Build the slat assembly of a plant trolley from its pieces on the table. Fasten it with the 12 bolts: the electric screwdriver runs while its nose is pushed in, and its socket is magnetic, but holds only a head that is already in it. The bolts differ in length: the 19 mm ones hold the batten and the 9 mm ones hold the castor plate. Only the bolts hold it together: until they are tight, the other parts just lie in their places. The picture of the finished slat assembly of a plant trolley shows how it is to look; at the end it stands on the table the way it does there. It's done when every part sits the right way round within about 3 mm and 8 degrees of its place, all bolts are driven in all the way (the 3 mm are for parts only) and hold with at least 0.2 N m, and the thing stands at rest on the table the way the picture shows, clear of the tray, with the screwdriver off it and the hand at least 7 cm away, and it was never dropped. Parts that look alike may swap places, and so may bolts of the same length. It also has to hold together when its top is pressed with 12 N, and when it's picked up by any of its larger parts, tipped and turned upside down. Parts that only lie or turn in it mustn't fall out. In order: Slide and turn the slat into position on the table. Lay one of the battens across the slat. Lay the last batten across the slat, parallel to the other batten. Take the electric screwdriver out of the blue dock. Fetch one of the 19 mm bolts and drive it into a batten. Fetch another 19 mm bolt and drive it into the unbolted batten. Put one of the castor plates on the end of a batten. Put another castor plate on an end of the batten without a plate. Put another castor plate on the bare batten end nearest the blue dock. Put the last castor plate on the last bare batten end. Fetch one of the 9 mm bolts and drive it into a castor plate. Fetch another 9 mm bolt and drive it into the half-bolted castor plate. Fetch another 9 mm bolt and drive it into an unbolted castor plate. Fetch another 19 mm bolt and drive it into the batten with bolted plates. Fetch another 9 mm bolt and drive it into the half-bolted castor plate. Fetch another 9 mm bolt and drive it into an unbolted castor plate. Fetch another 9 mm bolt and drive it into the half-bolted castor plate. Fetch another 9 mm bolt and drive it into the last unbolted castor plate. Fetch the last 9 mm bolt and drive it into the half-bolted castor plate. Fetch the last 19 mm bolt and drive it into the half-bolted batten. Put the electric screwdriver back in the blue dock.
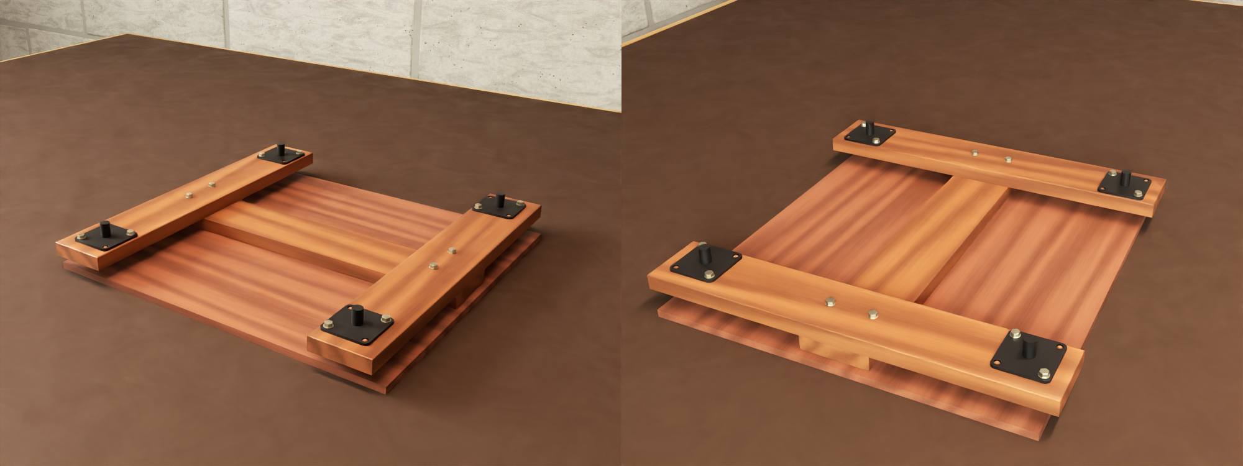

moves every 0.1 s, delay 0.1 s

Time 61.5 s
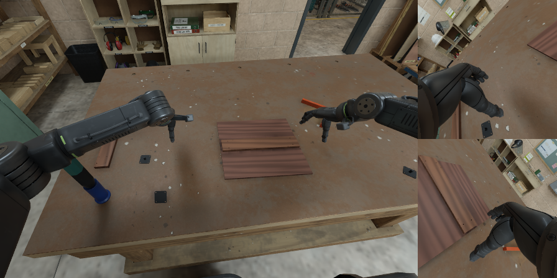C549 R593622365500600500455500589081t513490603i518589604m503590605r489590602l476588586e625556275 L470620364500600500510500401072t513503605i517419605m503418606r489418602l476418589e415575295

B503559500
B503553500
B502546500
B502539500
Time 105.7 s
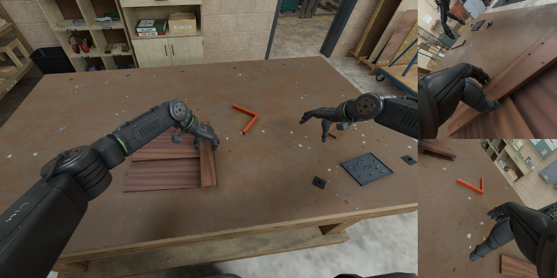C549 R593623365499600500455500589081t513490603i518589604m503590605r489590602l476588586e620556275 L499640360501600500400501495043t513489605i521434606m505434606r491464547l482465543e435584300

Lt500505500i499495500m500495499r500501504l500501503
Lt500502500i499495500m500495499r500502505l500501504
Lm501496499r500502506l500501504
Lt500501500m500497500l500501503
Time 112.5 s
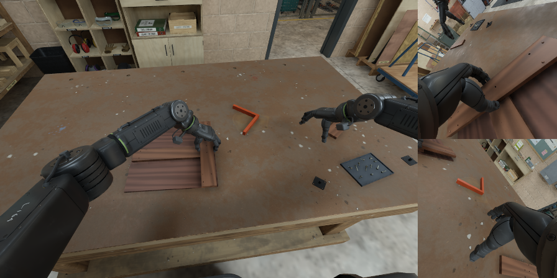C549 R593623365499600500455500589081t513490603i518589604m503590605r489590602l476588586e620556275 L500641360500600500400500495044t513489604i520433605m506433605r491466553l483467548e436585299

L499498499r500500498l500500498
L499492499r500500498l500500498
L501486499i499518497r500500498
L509481500r500499498l500500498
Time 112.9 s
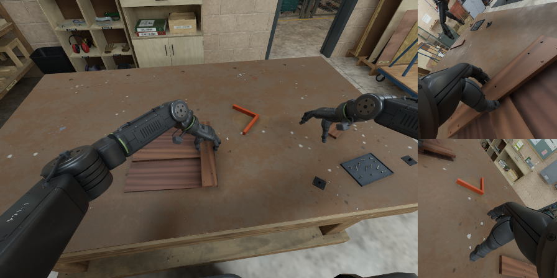C549 R593623365499600500455500589081t513490603i518589604m503590605r489590602l476588586e620556275 L500641360500600500400500495043t513489604i519433605m505433605r492466551l483467545e436584300

L517480501t502468492r500499498l500499499
L521483502500499500500l500499499
L519488502r500499498
L512493501i499517497l500499499
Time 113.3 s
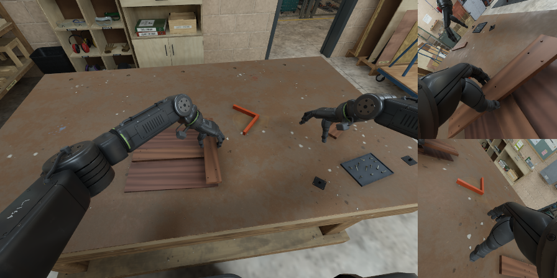C549 R593623365499600500455500589081t513490603i518589604m503590605r489590602l476588586e621556275 L504635360500600500400500495044t513489605i520433605m505433605r492465548l482466544e438582301

Lt502468491
Lr500499499
hold
hold
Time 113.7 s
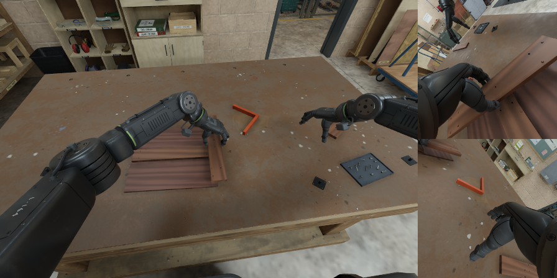C549 R593623365499600500455500589081t513490603i518589604m503590605r489590602l476588586e620556275 L507634361500600500400500494044t513490604i520433605m505433605r492464547l482465543e441581301

hold
hold
hold
hold
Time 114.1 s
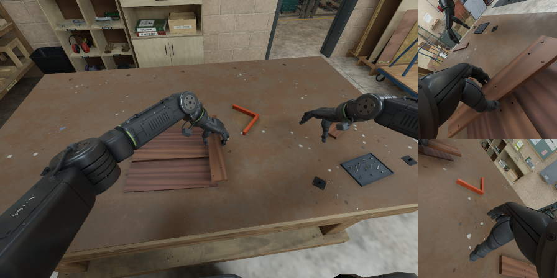C549 R593623365499600500455500589081t513490603i518589604m503590605r489590602l476588586e620556275 L507634361500600500400500494043t513490604i520433605m505433605r492464547l482465543e441581301

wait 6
L497500498
L491503497500501500500
L485506495
L480509494500502500500
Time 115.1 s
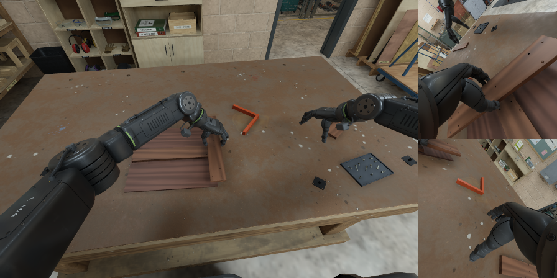C549 R593623365499600500455500589081t513490603i518589604m503590605r489590602l476588586e620556275 L506634360500600500400500494043t513490604i520433605m505433605r492464547l482465543e440581301

L480511494m500516496
L485510495
L491509497
L496508498t501468492
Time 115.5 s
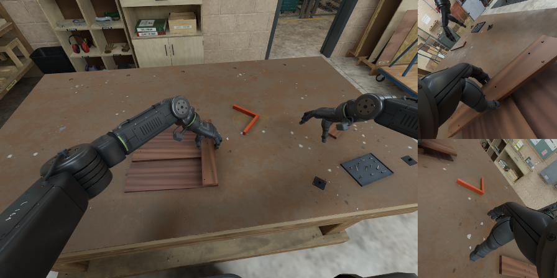C549 R593623365499600500455500589081t513490603i518589604m503590605r489590602l476588586e621556275 L501638359500600500400500496043t513489604i520433605m505433605r492464547l482465543e436583300

L498507498t501468491
hold
L500502498t503468491
Lm499517495
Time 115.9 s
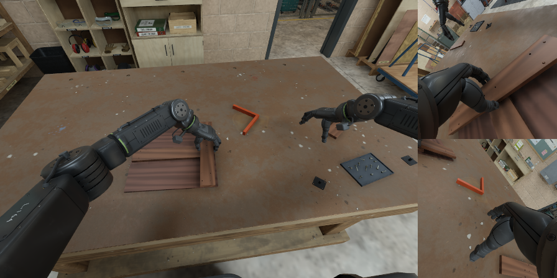C549 R593623365499600500455500589081t513490603i518589604m503590605r489590602l476588586e620556275 L500640359500600500400500496043t511489604i520433605m505433606r492464547l482465543e436585299

hold
L499499499
Lm500517495
hold
L499499499t504468492
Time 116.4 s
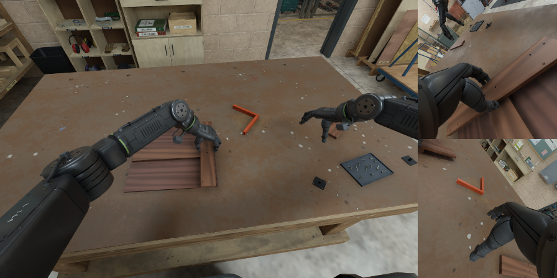C549 R593623365499600500455500589081t513490603i518589604m503590605r489590602l476588586e620556275 L500640359500600500400500496043t511489604i520433605m505433605r492464547l482465543e436585299

L498500500
L498501500
Lt504468491
L499501500
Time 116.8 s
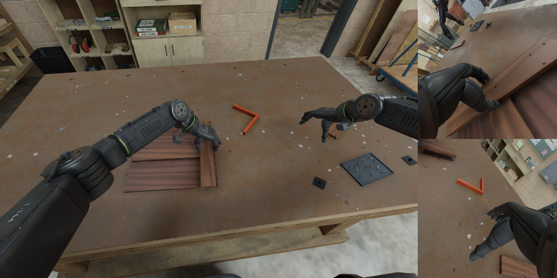C549 R593623365499600500455500589081t513490603i518589604m503590605r489590602l476588586e620556275 L500641359500600500400500496044t512489605i520433605m506433605r492464547l482465543e436585299

L499501500
hold
L498500499
Lt502468491
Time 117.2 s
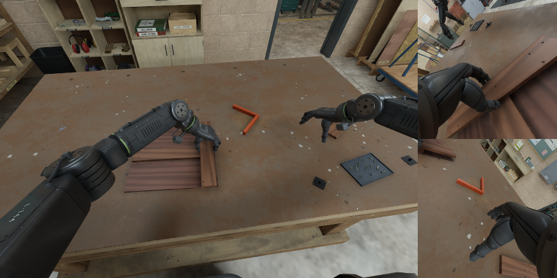C549 R593623365499600500455500589081t513490603i518589604m503590605r489590602l476588586e620556275 L500641360500600500400500496043t514490604i520433605m506433605r492464547l482465543e437585300

L498500497
hold
L499500497
L500499497t502469491i498519496m499519495
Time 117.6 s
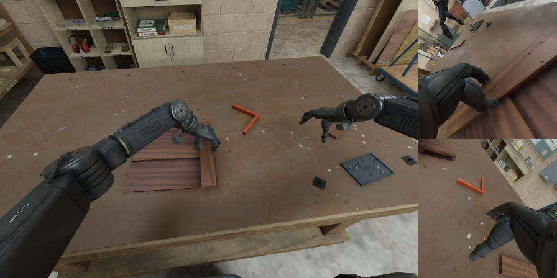C549 R593623365499600500455500589081t513490603i518589604m503590605r489590602l476588586e620556275 L500641360500600500400500496038t513486604i520435605m505435605r492464547l482465543e436585299

L501499498
L501500499
L501500500t503468490
L500499500t503467490i499517496m500517495
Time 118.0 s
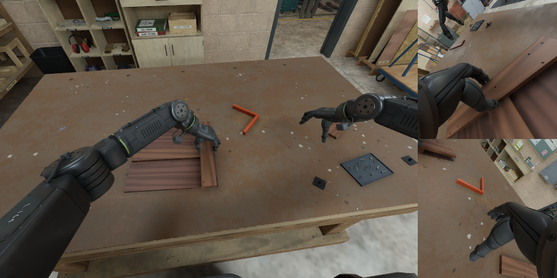C549 R593623365499600500455500589081t513490603i518589604m503590605r489590602l476588586e620556275 L500641359500600500400500496038t513487604i519437605m505436605r492464547l482465543e436585299

L499499500
L498499499
hold
hold
hold
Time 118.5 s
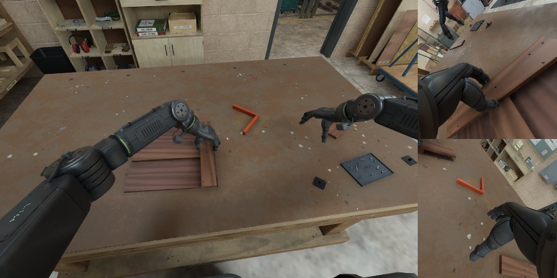C549 R593623365499600500455500589081t513490603i518589604m503590605r489590602l476588586e620556275 L500641360500600500400500496038t513487604i520437605m505436606r492464547l482465543e437585299

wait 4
Le517525490
hold
L498501498t502473493i499514497m500514496
Lt501489499i500505500m500505499
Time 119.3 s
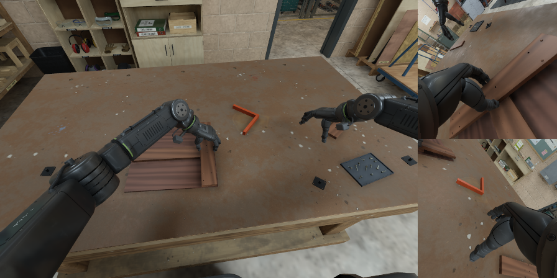C549 R593623365499600500455500589081t513490603i518589604m503590605r489590602l476588586e620556275 L500641360500600500400500496038t513487604i520437605m505436606r492464547l482465543e439590297

Lt500501500i500499500m500499500
Lt500501500i500499500m500499500
Lt500502500i500498500m500498500
Lt500502500i500498500m500498500
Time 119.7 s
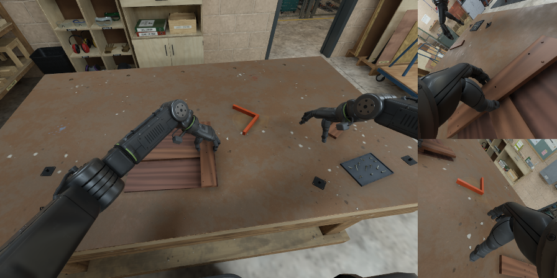C549 R593623365499600500455500589081t513490603i518589604m503590605r489590602l476588586e620556275 L500641360500600500400500496042t513489605i520434606m505434606r492464547l482465543e440592297

Lt500505500i500496500m500495500r500500501l500500501
Li500494500m500494500r500501504l500501504
Lt500502500i500496500m500497499r500503505
Li500499500r500502506l500501504
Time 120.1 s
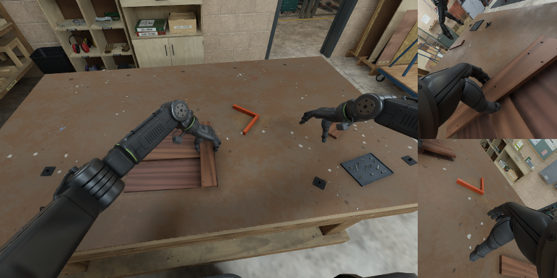C549 R593623365499600500455500589081t513490603i518589604m503590605r489590602l476588586e620556275 L500641359500600500400500496051t513493605i520429606m505429606r492464549l482466545e440592296

Lt500501500i500499500m500499500r500501505l500501504
Lm500498500
L499498499t500502500i500498500m500497500r500500502
L499497499t500506500i500493500m500493500e499494503
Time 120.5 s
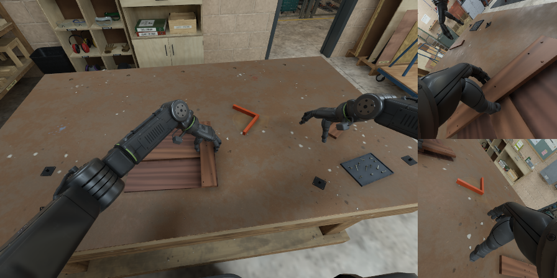C549 R593623365499600500455500589081t513490603i518589604m503590605r489590602l476588586e620556275 L500641359500600500400500496053t513494605i520428606m505428606r492466554l482467549e440592296

L499496499
L499496499
L499495499e498493504
L500489499
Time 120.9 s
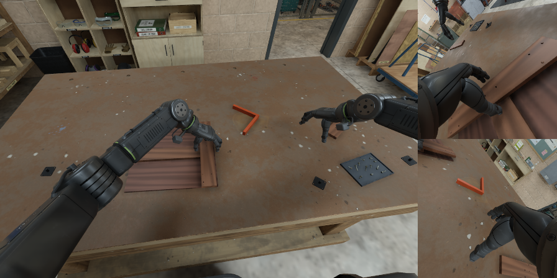C549 R593623365499600500455500589081t513490603i518589604m503590605r489590602l476588586e620556275 L500640360500600500400500496065t513499605i520421606m505421606r492466555l482467550e439591297

L500482500e494487507
L499476506
L497474514
L497477519
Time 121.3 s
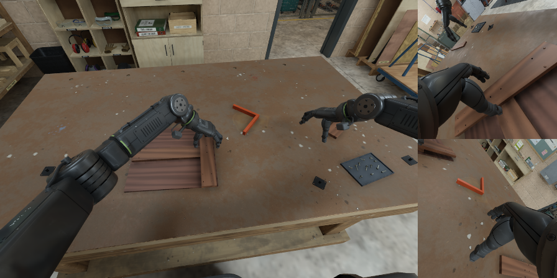C549 R593623365499600500455500589081t513490603i518589604m503590605r489590602l476588586e620556275 L500635361500600500400500496066t513500605i520421606m505421606r492466555l482467550e437587299

L498483518
L499489512
hold
L499497501
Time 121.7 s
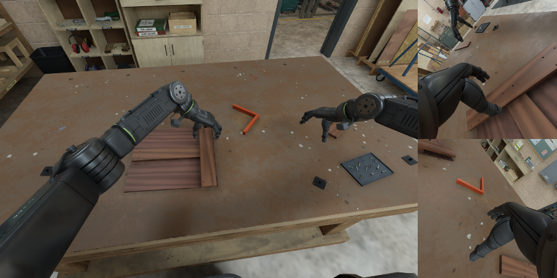C549 R593623365499600500455500589081t513490603i518589604m503590605r489590602l476588586e620556275 L500630366500600500400500496066t513500605i520421606m505421606r492466555l482467550e442581301

hold
hold
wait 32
B500496500
B500490500
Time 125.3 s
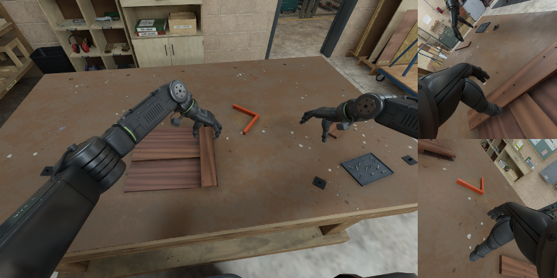C549 R593623365499600500455500589081t513490603i518589604m503590605r489590602l476588586e620556275 L500630367500600500400500496066t513500605i520421606m505421606r492466555l482467550e443581302

B500484500
B500478500
B501472500
B501467500
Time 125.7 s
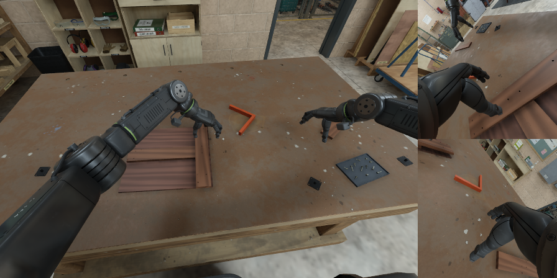C549 R593623365499600500455500589081t513490603i518589604m503590605r489590602l476588586e621556275 L500630367500600500400500496066t513500605i520421606m505421606r492466555l482467550e444581302

B501462500
B500456500
B501451500
B501448500
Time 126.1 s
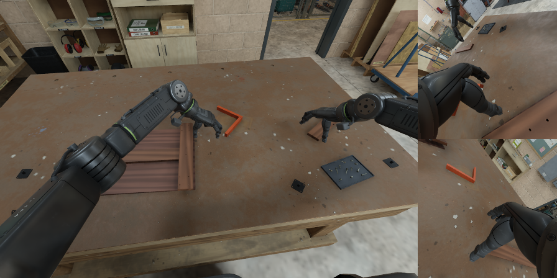C549 R593623365500600500455500589081t513490603i518589604m503590605r489590602l476588586e621556275 L500630367500600500400500496066t513500605i520421606m505421606r492466555l482467550e444580302

B501445500
B501441500
B501438500
B501436500
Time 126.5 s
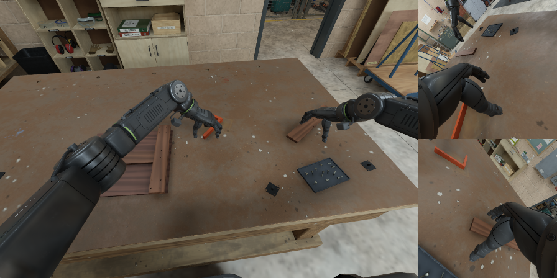C549 R593623365499600500455500589081t513490603i518589604m503590605r489590602l476588586e621556275 L500630367500600500400500496066t513500605i520421606m505421606r492466555l482467550e444580302

B501435500
B501434500
B501433500
B501434500
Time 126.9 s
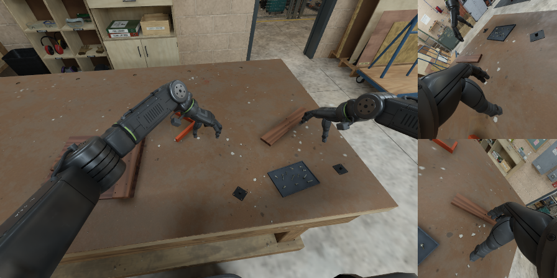C549 R593623365499600500455500589081t513490603i518589604m503590605r489590602l476588586e620556275 L500630367500600500400500496066t513500605i520421606m505421606r492466555l482467550e443581302

B501435500
B501436500
B501438500
B501440500
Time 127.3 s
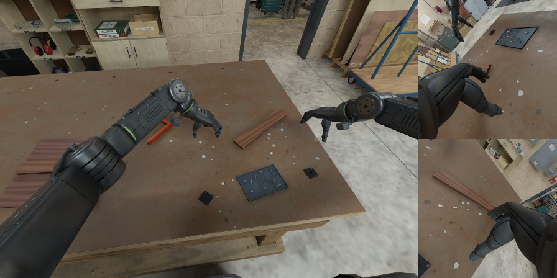C549 R593623365499600500455500589081t513490603i518589604m503590605r489590602l476588586e620556275 L500630367500600500400500496066t513500605i520421606m505421606r492466555l482467550e443581302

B501443500
B501447500
B500452499
B500456500
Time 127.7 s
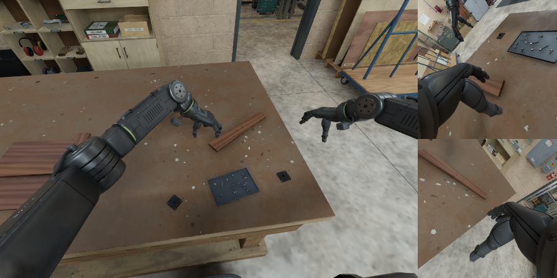C549 R593623365499600500455500589081t513490603i518589604m503590605r489590602l476588586e620556275 L499630367500600500400500496066t513500605i520421606m505421606r492466555l482467550e442581302

B501460500
B501465500
B500471500
B500478500
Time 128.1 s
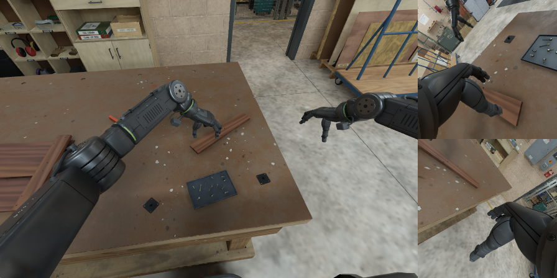C549 R593623365499600500455500589081t513490603i518589604m503590605r489590602l476588586e620556275 L499630367500600500400500496066t513500605i520421606m505421606r492466555l482467550e442581302

B501484500
B501489500
hold
hold
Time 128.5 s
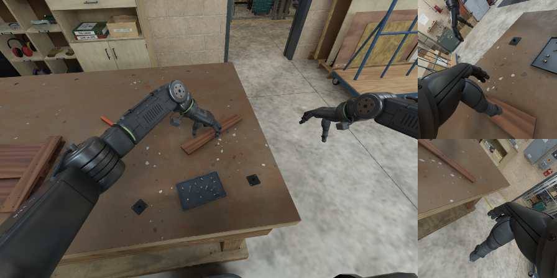C549 R592623365499600500455500589081t513490603i518589604m503590605r489590602l476588586e620556275 L499630367500600500400500496066t513500605i520421606m505421606r492466555l482467550e442581302

hold
hold
hold
hold
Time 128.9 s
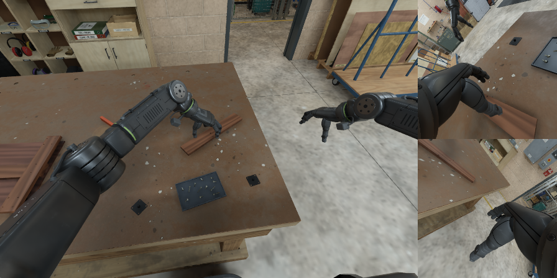C549 R593622365499600500455500589081t513490603i518589604m503590605r489590602l476588586e621556275 L500629367500600500400500496066t513500605i520421606m505421606r492466555l482467550e443581302

hold
hold
hold
hold
hold
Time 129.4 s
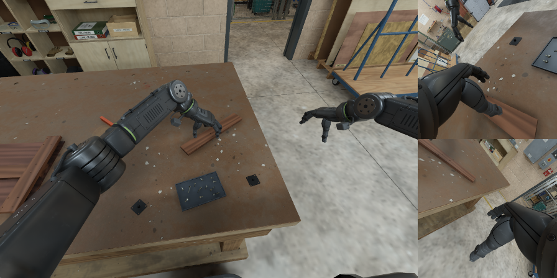C549 R593623365499600500455500589081t513490603i518589604m503590605r489590602l476588586e620556275 L500630367500600500400500496066t513500605i520421606m505421606r492466555l482467550e443581302

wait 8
R498499499t500502501i500498501m500497500r500497500l500498501 L499498498
R491499501500499500500t500504501i500495501m500495500r500495500l500497502 L498490498
R482500504t500504501m500495500r500495500 L494483497500498500500e488491502
R468501508500497500500t500506500i500495500m500495500r500495500 L478482494500493500500
R456501511500497500500t500508501i500497500m500499500l500497502 L460487491500488500500
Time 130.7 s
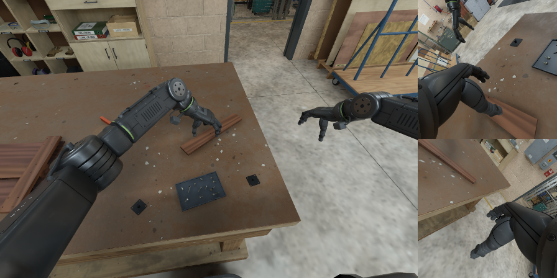C549 R590623366499600500454500589078t513494604i518584605m503585605r490585602l476585587e620556276 L499627366500600500400500495066t513500605i520421606m505421606r492466555l482467550e441580302

R445502514500496500500t500521502i500490502m500495501 L444493487500484500500
R439502516500495500500t499500500i500499500m500498500 L436496484500481499500
R436504517501495500500t500496499i500501500 L433499482500479499500e433507470
R435504518501495500500 L432499481500479499500
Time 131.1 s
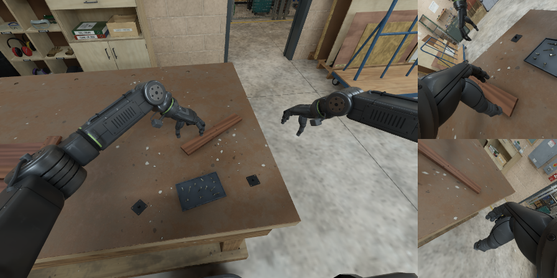C549 R574624371499600500450500587062t512505606i518578606m503581606r490582602l476582589e615557284 L483624363500600500402500478066t513500605i520421606m505421606r492466555l482467550e424582298

R434505517501495500500e465501539 L431500481499479500500
R433504517501495500500 L430499481499479500500e449503462
R433505517501494500500 L430499482499479500500
R433506518501494500500 L430500482500479500500
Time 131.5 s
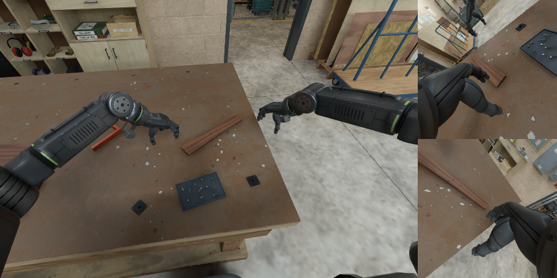C549 R554626377499600500446500584071t512497604i518581606m503581605r490582602l476582589e606558296 L461625358500600500410500456066t513500605i520421606m505421606r492466555l482467550e404583286

R434506518500495500500e451506534 L431499483500479500500
R435505519500495500500 L432498483500479500500
R435504519501495500500 L433497483499479500500
R435504518501495500500 L433498483499479500500
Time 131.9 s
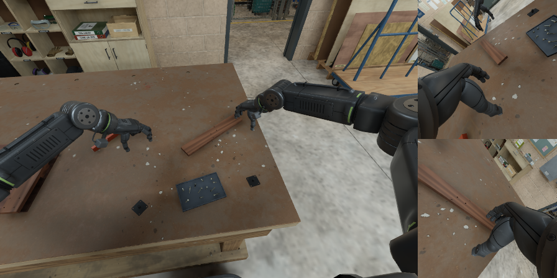C549 R533629383500600499441500581072t512497604i518581606m503581605r490582602l476582589e592561307 L440625353500600501423501436066t513500605i520421606m505421606r492466555l482467550e391583273

R440505515501495500500 L432497484499479500500
R447507512501496500500 L432497484500479500500
R463511507 L432497483500479500500
R479514504 L433496483500479501500
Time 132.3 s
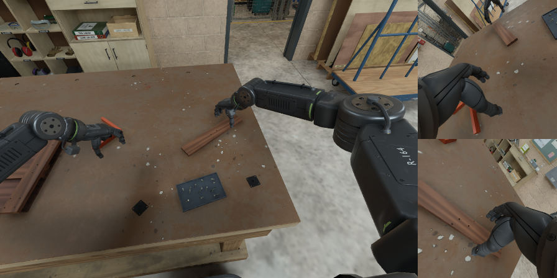C549 R515631388500600499437501577072t513497604i518581606m503581605r490582602l476582589e576565314 L418625349501600500439501420066t513500605i520421606m505421606r492466555l482467550e382579261

R492511501 L433496483500479501500
L433497484500479501500
L436497485500480501500
R501501499 L441497486500481500500
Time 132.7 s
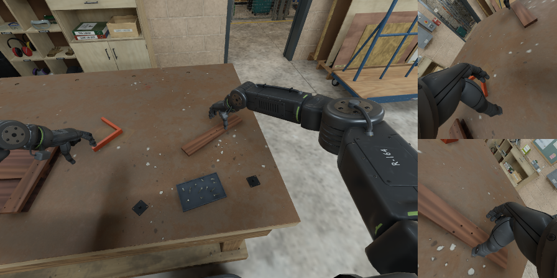C549 R511635389500600500436500577072t513497604i518581606m503581605r490582602l476582589e570568315 L397624345500600500459500409066t513500605i520421606m505421606r492466555l482467550e376574251

L454497488500485500500
L467498491500489500500
L481498495
L491499497500497501500
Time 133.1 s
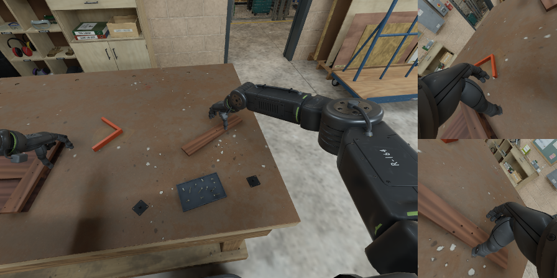C549 R511635390500600500436500577072t513497604i518581606m503581605r490582602l476582589e570568315 L382624342501600500474500403066t513500605i520421606m505421606r492466555l482467550e374571245

R501499499
hold
hold
hold
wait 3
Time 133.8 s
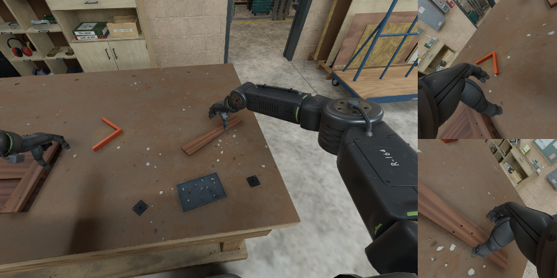C549 R511635390500600500436500577072t513497604i518581606m503581605r490582602l476582589e570568315 L380624341500600500476500403066t513500605i520421606m505421606r492466555l482467550e374570244

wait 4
R502500500500499500500
R507504504
R512509507
R516514510500499500500
R515517510500498500500
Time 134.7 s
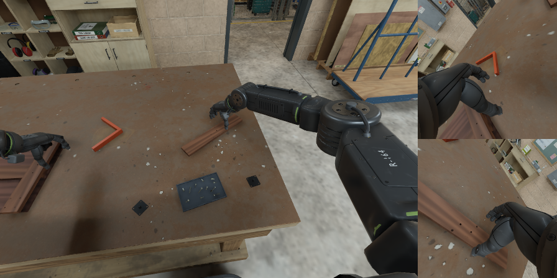C549 R513636391500600500436500577072t513497604i518581606m503581605r490582602l476582589e569569315 L380624341500600500476500403066t513500605i520421606m505421606r492466555l482467550e374570244

R511519507
R507519503
R504519500
R502517499
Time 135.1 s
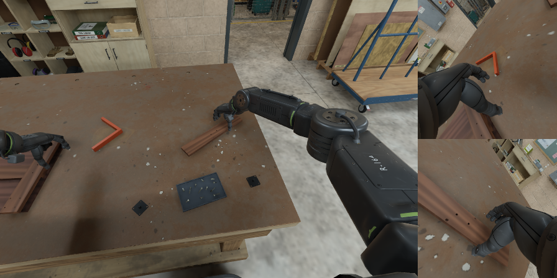C549 R516642394500600499434500575072t513497604i518581606m503581605r490582602l476582589e566574314 L380624341500600500476500403066t513500605i520421606m505421606r492466555l482467550e374570244

R501512499
hold
R501502498
hold
